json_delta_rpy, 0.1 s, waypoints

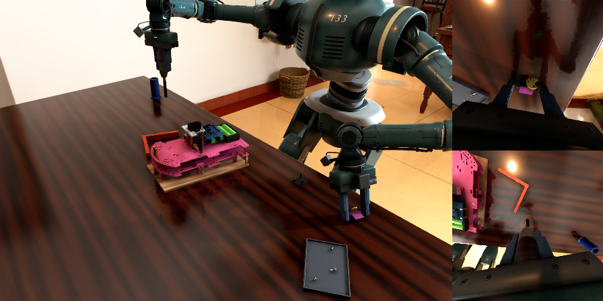R 448 -400 250, 0 0 -100, 34 -94 0, 31. L 316 341 16, 11 35 -93, -95 30 1, 52. Base. Camera 1024 696 634, -53 -68 -51, -79 62 0

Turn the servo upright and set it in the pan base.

{"right": {"position": {"x": 0.4, "y": 0.9, "z": 1.2}, "grip": 0.00}, "left": {"position": {"x": 0.2, "y": 0.9, "z": -1.8}, "rotation": {"roll": 0.0, "pitch": -0.1, "yaw": -0.5}}, "base": {"forward": 0.0, "left": 0.3, "turn_left": 0.0}}
